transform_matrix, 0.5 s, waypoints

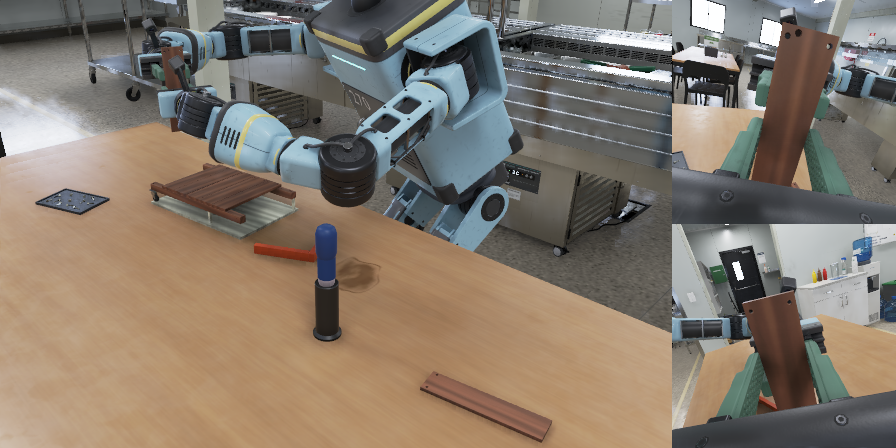R 545 -80 329, 1 100 0, 100 -1 0, 42. L 545 -59 297, 0 -100 0, -100 0 0, 42. Base. Camera 777 1259 619, -37 -82 -44, -91 42 0
right matrix: 0.001 1.000 0.005 0.545 0.002 -0.005 1.000 -0.080 1.000 -0.001 -0.002 0.329; gripper: 0.042
left matrix: -0.002 -1.000 -0.002 0.545 -0.003 0.002 -1.000 -0.059 1.000 -0.002 -0.003 0.297; gripper: 0.042
base: 0.000 0.000 0.000

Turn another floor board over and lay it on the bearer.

right gripper: 0.034
left matrix: -0.002 -1.000 -0.002 0.545 -0.002 0.002 -1.000 -0.053 1.000 -0.002 -0.002 0.297; gripper: 0.060
